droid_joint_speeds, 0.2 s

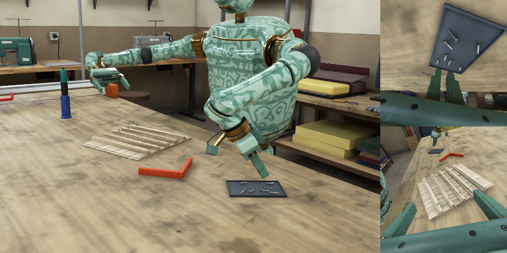R joints 75 66 -64 83 -61 90 -113, 533 -277 166, 0 92 -40, 100 0 0, 110. L joints 109 53 -119 65 -130 124 -62, 490 514 60, -47 27 -84, -49 -87 0, 12. Torso joints 213. Base. Camera 1206 1175 439, -57 -78 -26, -81 58 2

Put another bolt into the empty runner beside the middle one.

[0.00, 0.00, 0.00, 0.00, 0.00, 0.00, 0.00, 0.00, -0.24, -0.07, 0.10, -0.17, 0.08, -0.18, 0.11, 0.90, 0.000, 0.000, 0.000, 0.00]
